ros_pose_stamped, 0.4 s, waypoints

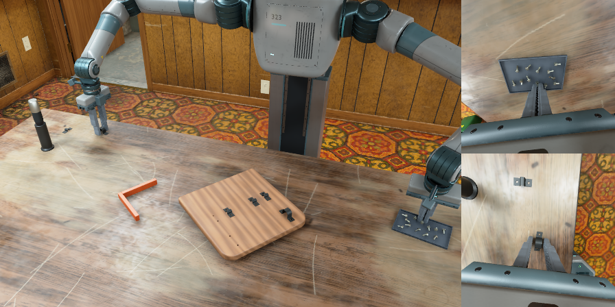R 342 -696 14, 0 0 -100, -99 17 0, 30. L 478 488 18, -31 4 -95, -14 -99 0, 3. Base. Camera 1486 259 857, -77 -28 -57, -33 94 -1
right_pose: {position: {x: 0.3424, y: -0.6959, z: 0.0140}, orientation: {x: 0.643, y: -0.766, z: -0.003, w: 0.000}}
right_gripper: {position: 0.0297}
left_pose: {position: {x: 0.4785, y: 0.4881, z: 0.0182}, orientation: {x: -0.985, y: 0.067, z: 0.160, w: 0.009}}
left_gripper: {position: 0.0027}
base: {forward: 0.0000, left: 0.0000, turn_left: 0.000}

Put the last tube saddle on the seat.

right_gripper: {position: 0.0000}
left_pose: {position: {x: 0.4788, y: 0.4889, z: 0.0182}, orientation: {x: -0.985, y: 0.067, z: 0.159, w: 0.009}}
left_gripper: {position: 0.0004}
base: {forward: 0.0001, left: 0.0000, turn_left: 0.000}
